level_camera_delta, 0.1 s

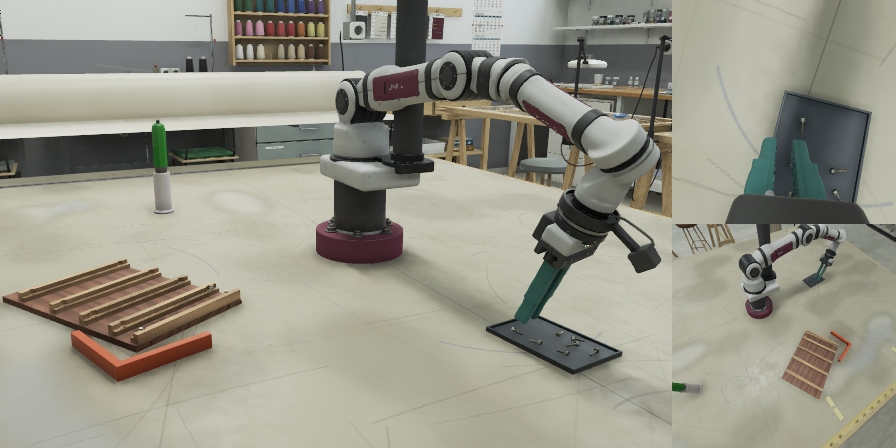R 255 328 781, -26 91 32, 76 -2 65, 12. Camera 379, 0 26 97, 100 0 0

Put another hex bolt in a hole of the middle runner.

R512513500498508501500
